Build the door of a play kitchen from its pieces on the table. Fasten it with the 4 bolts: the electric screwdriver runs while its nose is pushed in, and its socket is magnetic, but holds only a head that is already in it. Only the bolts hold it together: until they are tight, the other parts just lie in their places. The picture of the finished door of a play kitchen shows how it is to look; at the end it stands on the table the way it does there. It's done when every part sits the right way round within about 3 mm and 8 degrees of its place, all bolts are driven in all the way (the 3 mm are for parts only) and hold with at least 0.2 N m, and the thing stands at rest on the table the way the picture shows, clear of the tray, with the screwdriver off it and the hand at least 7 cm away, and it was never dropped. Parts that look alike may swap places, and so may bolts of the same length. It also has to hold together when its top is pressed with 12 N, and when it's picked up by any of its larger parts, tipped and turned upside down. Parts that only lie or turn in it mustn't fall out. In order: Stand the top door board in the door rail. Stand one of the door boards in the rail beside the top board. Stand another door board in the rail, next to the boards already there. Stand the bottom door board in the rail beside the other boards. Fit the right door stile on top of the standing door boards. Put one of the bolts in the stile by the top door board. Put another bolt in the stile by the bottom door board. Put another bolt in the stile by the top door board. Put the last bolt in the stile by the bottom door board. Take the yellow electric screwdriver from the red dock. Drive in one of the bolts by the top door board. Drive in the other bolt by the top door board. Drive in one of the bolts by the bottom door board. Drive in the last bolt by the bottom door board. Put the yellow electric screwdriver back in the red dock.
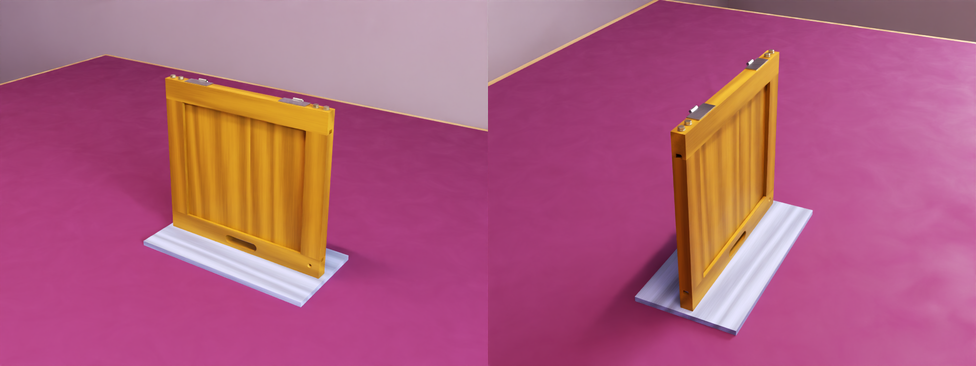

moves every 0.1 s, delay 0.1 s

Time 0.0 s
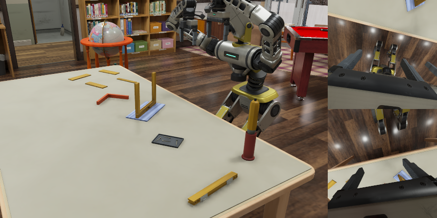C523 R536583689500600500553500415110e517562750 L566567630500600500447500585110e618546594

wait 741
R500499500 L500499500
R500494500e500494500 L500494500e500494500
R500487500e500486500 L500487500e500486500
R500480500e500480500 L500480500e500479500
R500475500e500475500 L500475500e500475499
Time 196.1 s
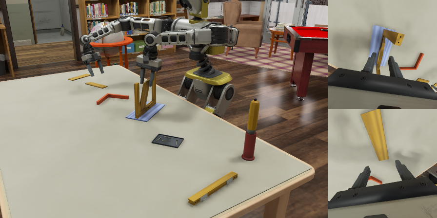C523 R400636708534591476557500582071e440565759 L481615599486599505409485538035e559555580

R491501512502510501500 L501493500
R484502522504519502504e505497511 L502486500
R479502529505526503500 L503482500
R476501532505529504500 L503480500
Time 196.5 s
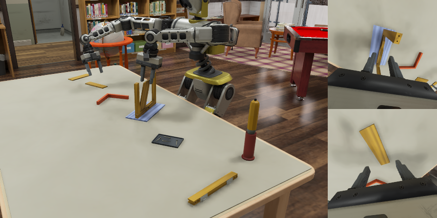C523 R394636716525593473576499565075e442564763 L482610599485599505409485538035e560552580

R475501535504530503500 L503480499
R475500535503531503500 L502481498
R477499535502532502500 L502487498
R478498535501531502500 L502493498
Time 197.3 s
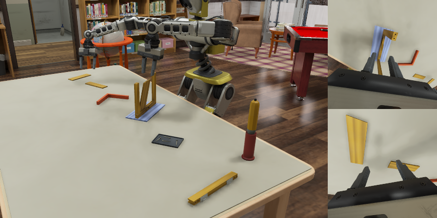C523 R373636747490594468597502477075e448566773 L483602598486599505409485538035e562549580

R478499532495529502500
R480500529495525502497
R484500522496519502500
R489500514497512501500
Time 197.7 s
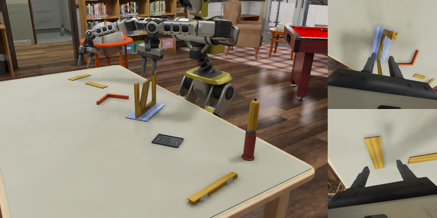C523 R366636758477592467584501445077e448567774 L483602598486599505409485538035e562549580

R495500507
R498500502500501500500
hold
hold
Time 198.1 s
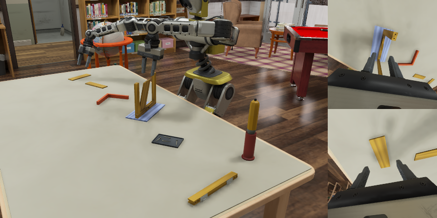C523 R363636761474591467579501439077e447568772 L483602598486599505409485538035e562549580

hold
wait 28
R500507499500500500495
R500522499
R500533500500500500495
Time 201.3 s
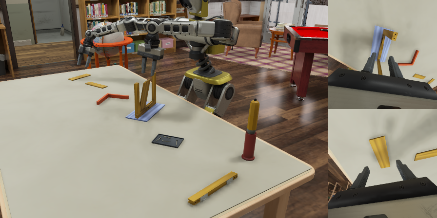C523 R364637761474591467579501439072e447568772 L483602598486599505409485538035e562549580

R500535500500499500500
R500529501
R500520501
R500511501
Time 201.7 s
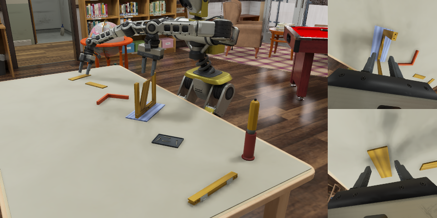C523 R364652761474591467580500440067e444577764 L483602598486599505409485538035e562549580

R500505500
R500502500500500500460
R500501500500500500460
R499501501500500500460
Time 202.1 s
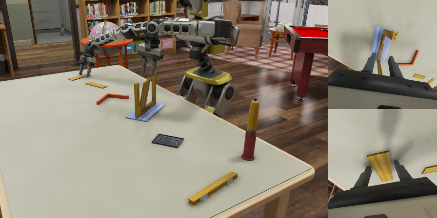C523 R364654761474591467580500440050e443578763 L483602598486599505409485538035e562549580

R500501501500500500490
R500496501500500500490
R500486502500500500490
R499475502
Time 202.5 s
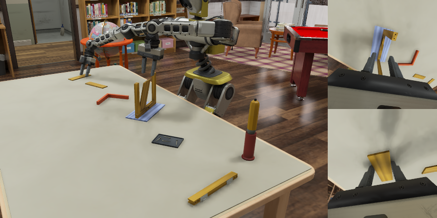C523 R364652761475591467580500440047e444576765 L483602598486599505409485538035e562549580

R500468500500500500500
R504468496500499499500
R511472491499497497500
R520478482497494496500
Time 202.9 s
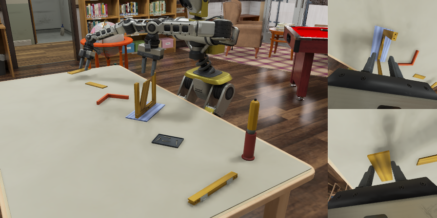C523 R365639761476591467580500441047e448569773 L483602598486599505409485538035e562549580

R531483471495492494500
R538486465494490492500
R541489465494489492500
R542490465493488492500
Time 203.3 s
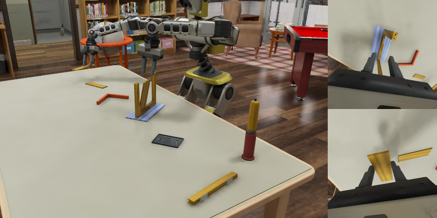C523 R378632748489590458587488451047e455567782 L483602598486599505409485538035e562549580

R542489464493488491500
R542488464492488491500
R543490464492488491500
R544491465492489491500
